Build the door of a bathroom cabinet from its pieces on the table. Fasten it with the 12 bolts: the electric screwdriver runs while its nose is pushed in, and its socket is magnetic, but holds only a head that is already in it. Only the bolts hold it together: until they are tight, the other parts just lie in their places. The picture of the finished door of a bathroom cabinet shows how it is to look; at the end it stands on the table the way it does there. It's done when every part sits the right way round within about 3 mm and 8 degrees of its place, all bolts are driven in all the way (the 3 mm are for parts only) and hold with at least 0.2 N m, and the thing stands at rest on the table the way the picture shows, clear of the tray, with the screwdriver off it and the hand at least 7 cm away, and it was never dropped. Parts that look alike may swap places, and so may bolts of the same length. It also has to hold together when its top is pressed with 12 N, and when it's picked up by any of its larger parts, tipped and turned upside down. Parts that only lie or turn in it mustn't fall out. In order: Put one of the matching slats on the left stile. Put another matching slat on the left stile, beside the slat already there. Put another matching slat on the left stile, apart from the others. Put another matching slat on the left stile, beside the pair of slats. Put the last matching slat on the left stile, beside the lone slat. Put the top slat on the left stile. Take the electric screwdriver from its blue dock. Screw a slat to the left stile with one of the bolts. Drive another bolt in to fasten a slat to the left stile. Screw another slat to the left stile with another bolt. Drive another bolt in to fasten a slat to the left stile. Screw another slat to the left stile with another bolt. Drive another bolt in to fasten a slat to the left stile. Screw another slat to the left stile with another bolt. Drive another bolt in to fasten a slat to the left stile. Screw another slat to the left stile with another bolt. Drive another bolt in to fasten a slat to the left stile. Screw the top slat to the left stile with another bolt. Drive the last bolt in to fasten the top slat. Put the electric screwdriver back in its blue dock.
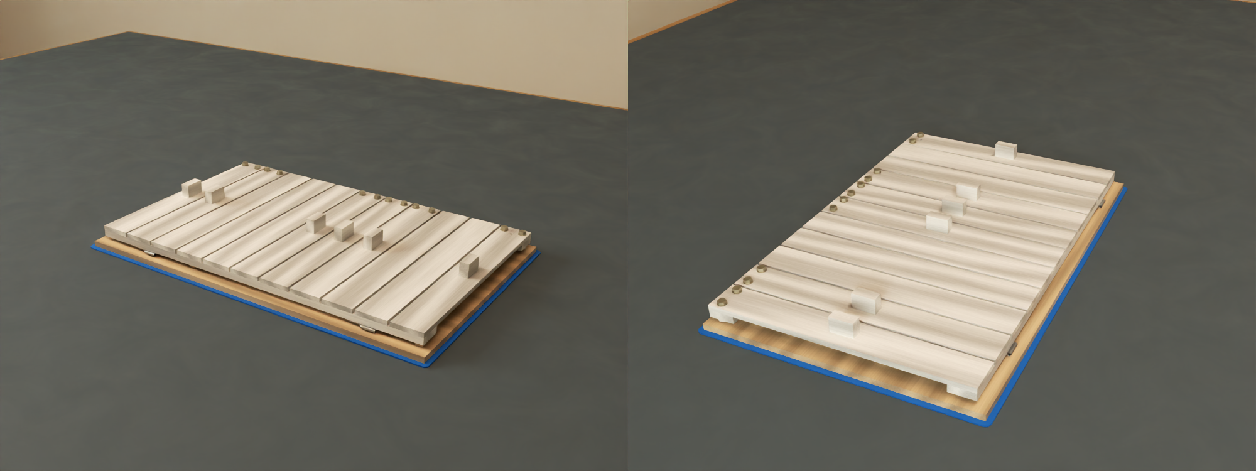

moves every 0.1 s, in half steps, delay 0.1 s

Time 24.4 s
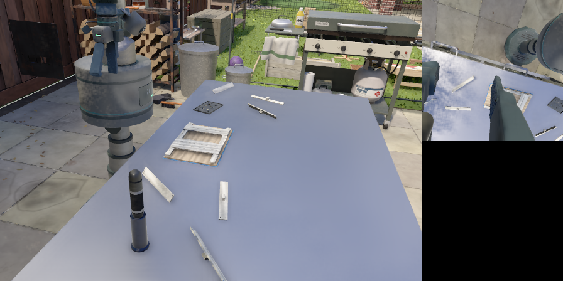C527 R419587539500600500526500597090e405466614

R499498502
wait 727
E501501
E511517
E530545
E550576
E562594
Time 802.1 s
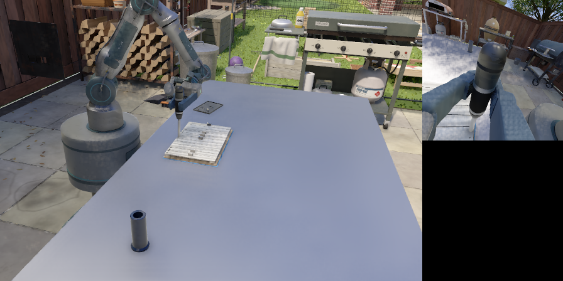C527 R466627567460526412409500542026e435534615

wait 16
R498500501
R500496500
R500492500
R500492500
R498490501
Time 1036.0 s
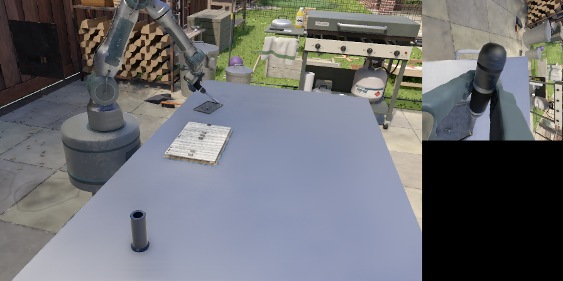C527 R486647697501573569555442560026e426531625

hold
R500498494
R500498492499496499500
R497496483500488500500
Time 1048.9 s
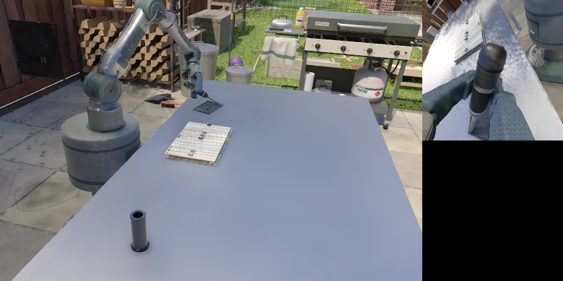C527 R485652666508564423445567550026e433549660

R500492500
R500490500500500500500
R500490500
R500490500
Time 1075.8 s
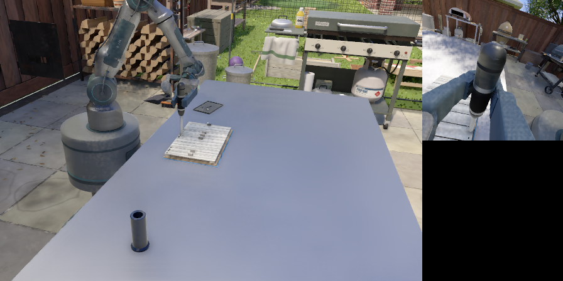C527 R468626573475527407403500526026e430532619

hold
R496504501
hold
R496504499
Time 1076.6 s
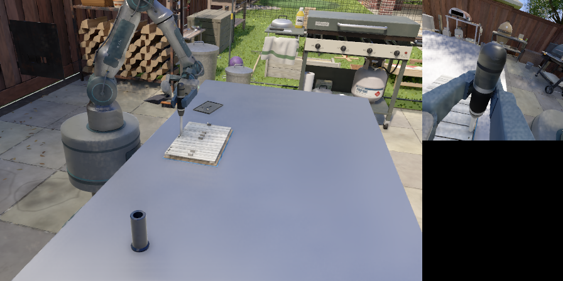C527 R468626573476527407403501526026e430532619

hold
hold
R499504498
hold
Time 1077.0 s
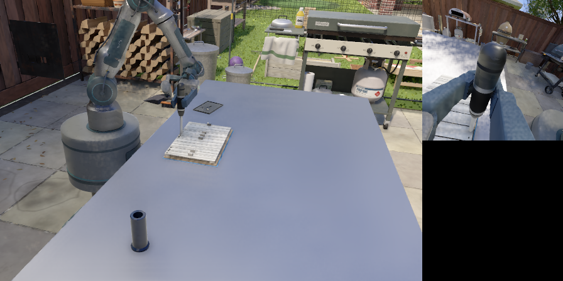C527 R468626573475526407403501526026e431532619

hold
R498504499
hold
R497504497
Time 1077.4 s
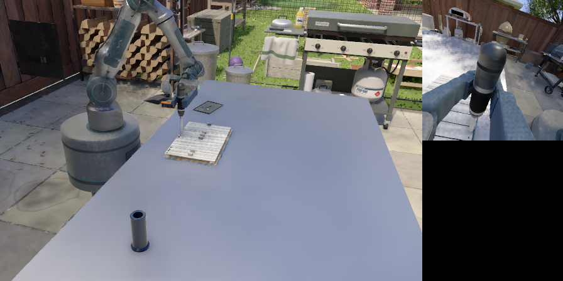C527 R468627573475527407403501526026e431532619

hold
hold
R498504499
hold
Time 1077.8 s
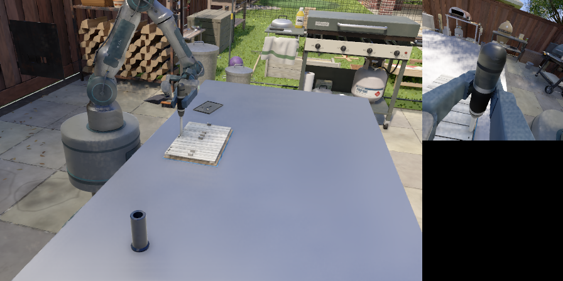C527 R468627572476527407403501526026e430532619

hold
hold
hold
R498504499
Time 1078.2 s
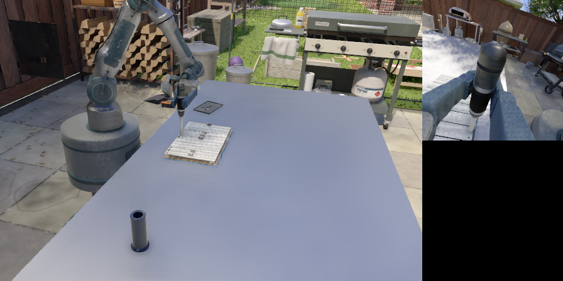C527 R468627572476527407403501526026e431532619

hold
hold
hold
hold
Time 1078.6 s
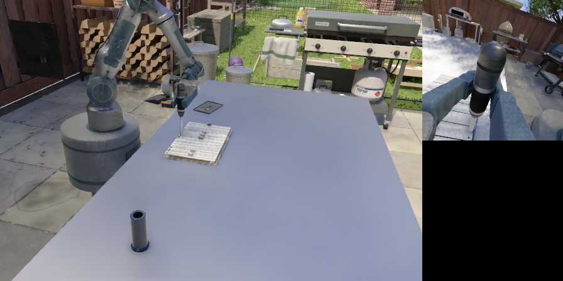C527 R468627572476527407403501526026e431532619

hold
hold
hold
hold
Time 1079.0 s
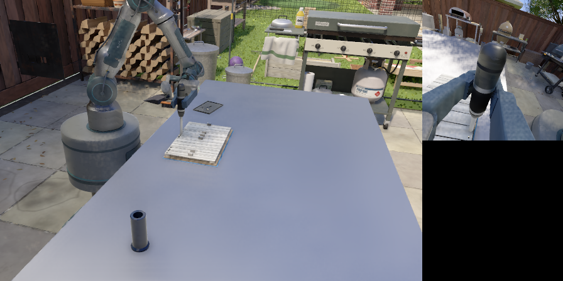C527 R468627573476527407403500525026e431532619

hold
hold
hold
hold
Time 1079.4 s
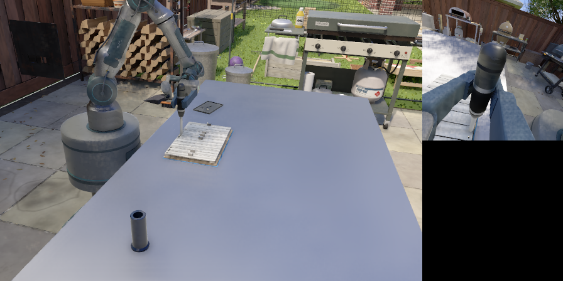C527 R468627572476527407403501525026e431532619

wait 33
R498500499
R498496499
R498490499
R498490499
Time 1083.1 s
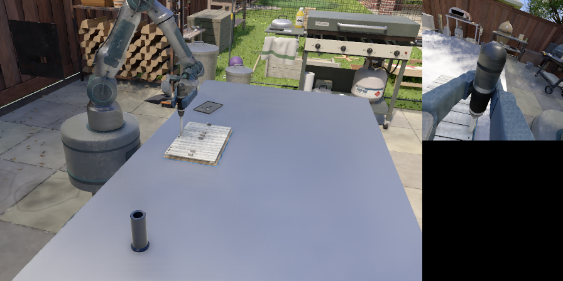C527 R468626572476527407403500526026e430532619

R498488499
R496484501
R496478501
R498478499
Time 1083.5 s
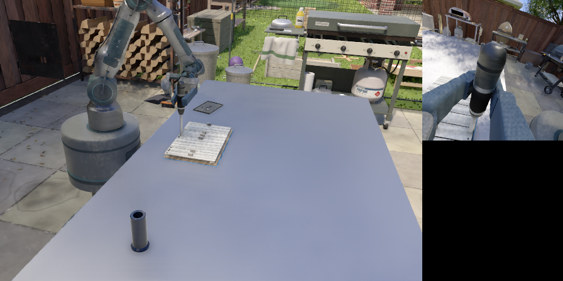C527 R468624573475527407403500526026e429532619

R499476498500498500500
R504478499502496501500
R511480501505494505500
R523484509511488510500
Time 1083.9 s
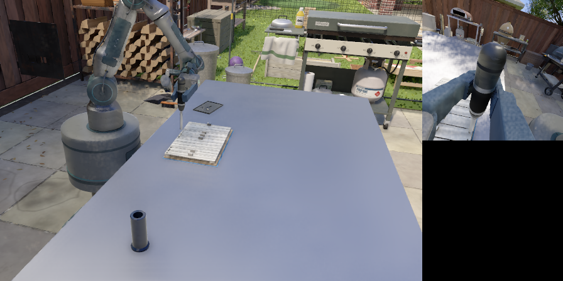C527 R469620573477528407403499524026e425530618

R533486519515482513500
R545490537519478515500
R556496552520476518500
R565500569519476521500
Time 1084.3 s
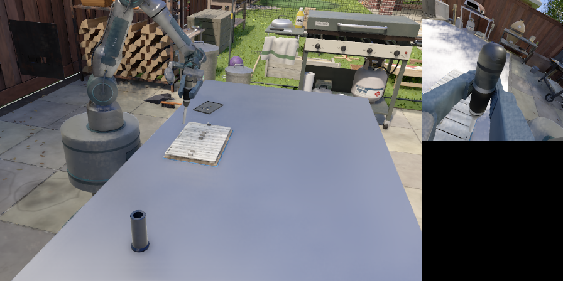C527 R477618578485536408401487511026e422529618

R570504578520476520500
R569506581518476520500
R565506579517476521500
R558510582514478521500
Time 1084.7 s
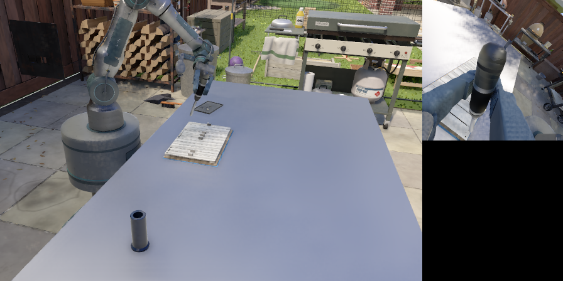C527 R491620594494546412405471491026e425531623

R555512584513478520500
R555512586513480519500
R557514585512480520500
R560520586511480520500
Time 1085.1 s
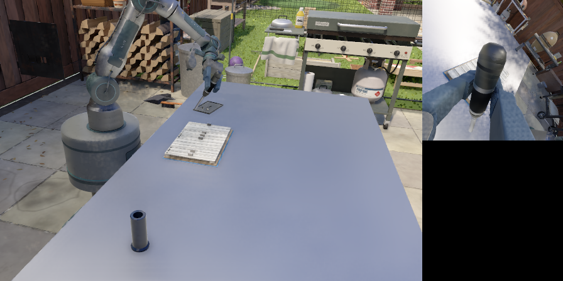C527 R503622612499554416413459475026e432535630

R561526589510480521500
R560530593509480521500
R559532592508480521500
R554532592507478522500
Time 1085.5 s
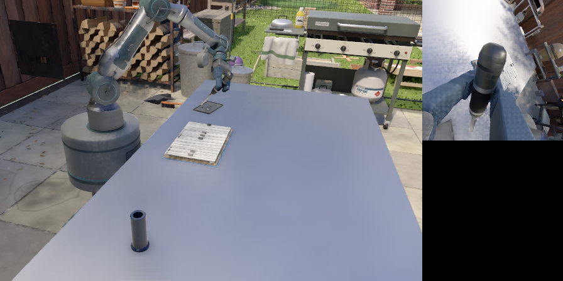C527 R516628630501559419425448461026e442543639

R551534587509478521500
R548538581508478522500
R542544568506480521500
R531546551502484518500
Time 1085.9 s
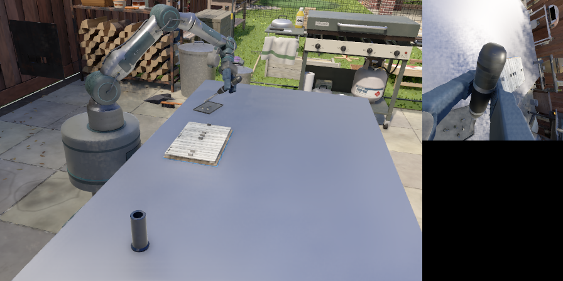C527 R526636648503563423441439448026e451555649

R520542534503488514500
R508532517503492509500
R501520504
hold
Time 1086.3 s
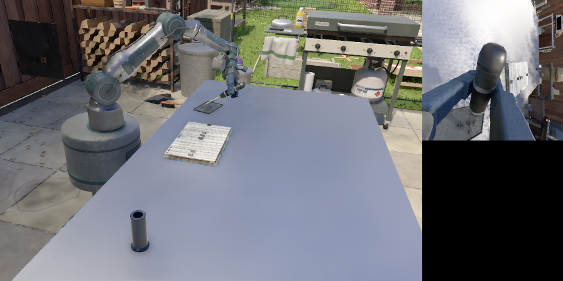C527 R530644655503564423451434443026e456565655

hold
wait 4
R496498498501500502500
hold
R499496498
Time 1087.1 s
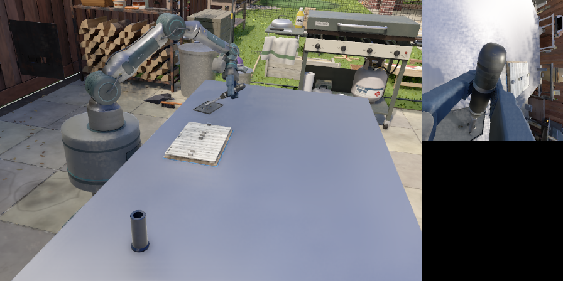C527 R530645654503564424451434443026e456565655

hold
hold
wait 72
R494498500
R490500501500498500500
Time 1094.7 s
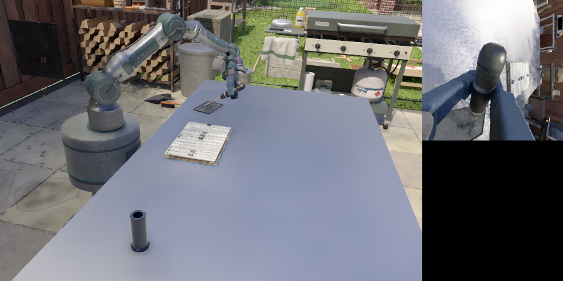C527 R530645654503565424451434443026e457565655

R487502501
R487504501
R487506500
R490504501
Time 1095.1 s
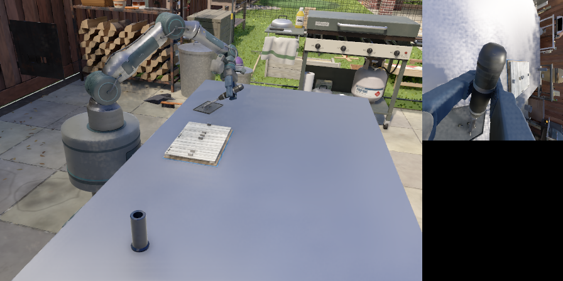C527 R528647655504564423452434442026e456564655

R492500499
R489496499
R484496500502500499500
R480496501
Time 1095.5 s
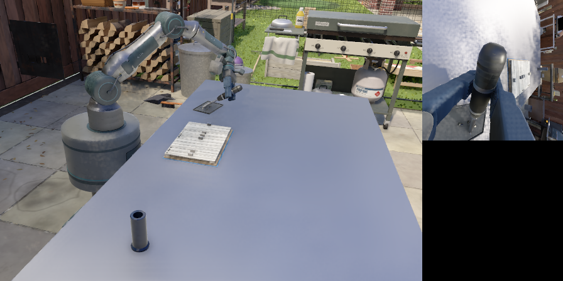C527 R527648655504564424452434442026e455564655

R480496501
R483496502
R491494511500494500500
R502496527500480500500
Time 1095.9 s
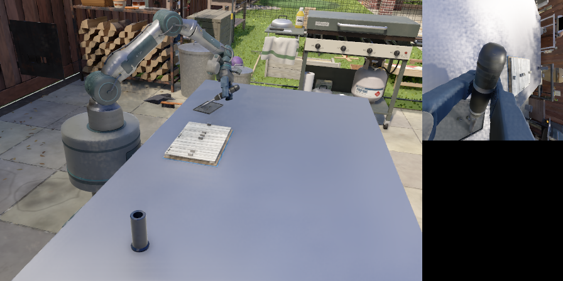C527 R523648655504565424452434442026e453561655

R508496540500468500500
R508496547500462500500
R507494546502460499500
R502494545502460499500
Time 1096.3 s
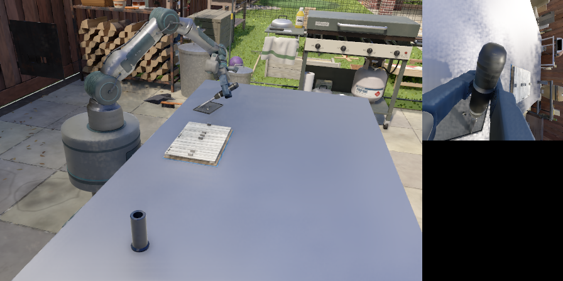C527 R525648664521564426466434433026e449560658

R497494530502468499500
R491496510500482500500
R489496491
R487496483
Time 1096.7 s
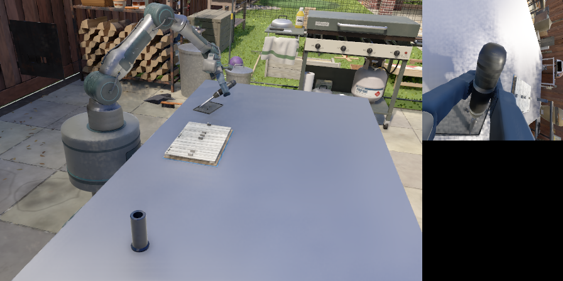C527 R525648668534564431479434428026e443555659

R486496481502500501500
R488496481
R489496483
R489496484
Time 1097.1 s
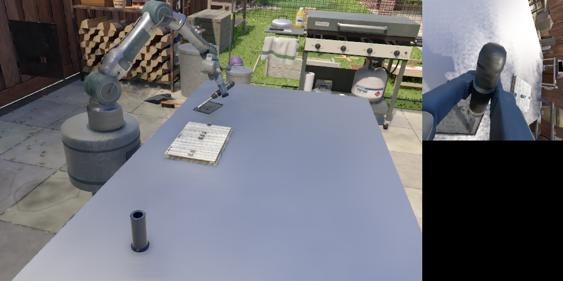C527 R523648665534565432479435427026e442553656

R490496488
R493496490
R493496492
R494496493
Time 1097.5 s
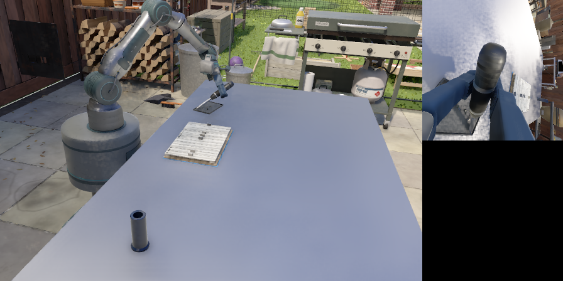C527 R521648663534565432479435427026e441551655

hold
R500496500
R502494501
R507490502
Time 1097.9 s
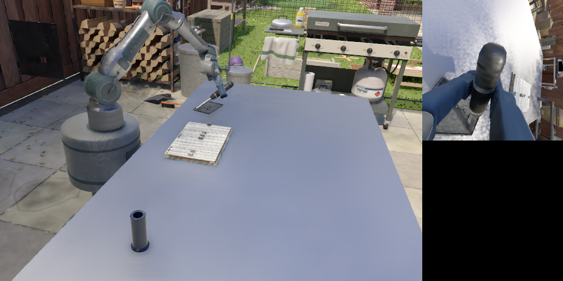C527 R521648662534565432479435427026e441551655

R507488502
hold
hold
hold
hold
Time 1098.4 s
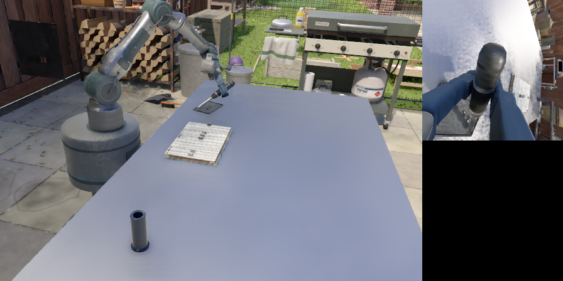C527 R523647663534565432479435427026e441551655

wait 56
R498496499498502499500
R494494495491508497500
R494492494486514494500
R493492492481518494500
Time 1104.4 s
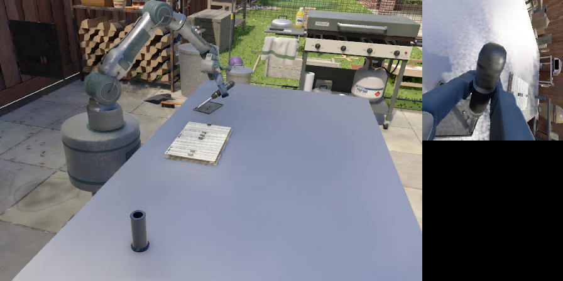C527 R522646662533561428476432431026e442552656

R492492488478520493500
R489490489476520494500
R489490490480518494500
R492496493
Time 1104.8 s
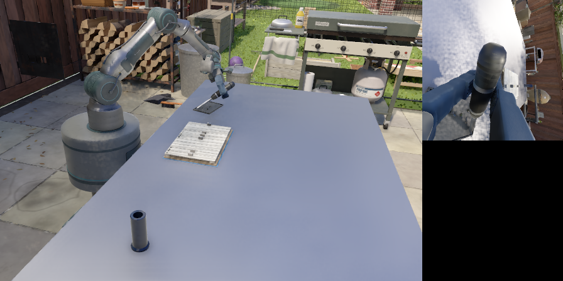C527 R521645660524548416464424446026e446560661

R493500495496504497500
R491498496
R489500497503498501500
R495502498515490503500
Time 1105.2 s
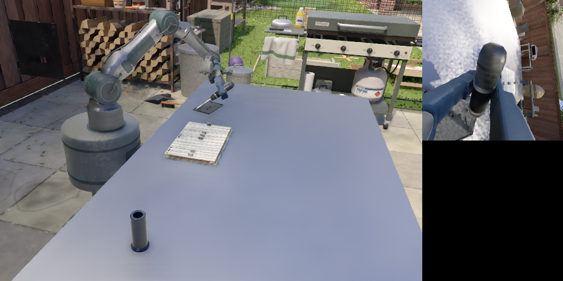C527 R520646659522545414462422450026e448562663

R500506500525484505500
R503508501530482507500
R503508503530480508500
R502508504532480508500
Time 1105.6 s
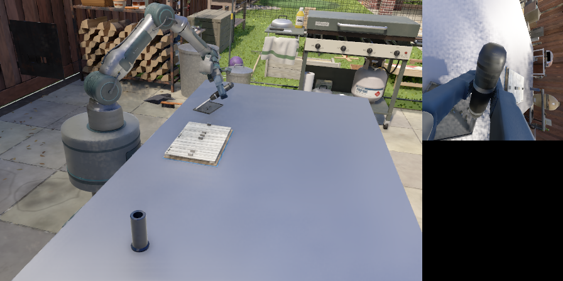C527 R520647660529559425471430434026e444555658

R501508504531480507500
R501508504530480508500
R501508504530480510500
R499508504531480508500
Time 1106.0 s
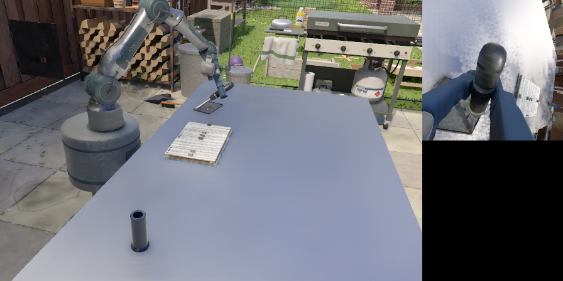C527 R521649661534575443486445418026e439547650

R499506506530480507500
R499502506527482505500
R501502506525482505500
R501502506523484506500
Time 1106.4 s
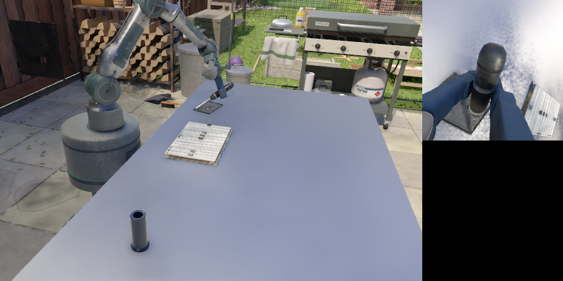C527 R522651662535586464499462408026e435541642

R500502504518486505500
R498496502
R496492500504496500500
R494490498
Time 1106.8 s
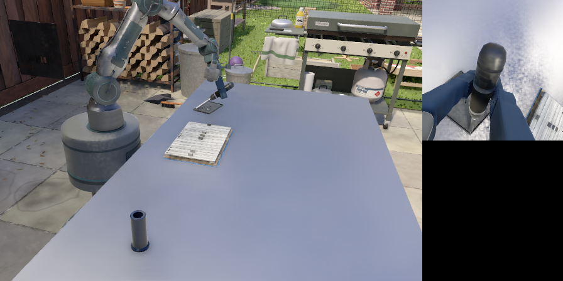C527 R522651663535591476507472404026e434538637

R494490498
R494490498
R494490500
R494490498
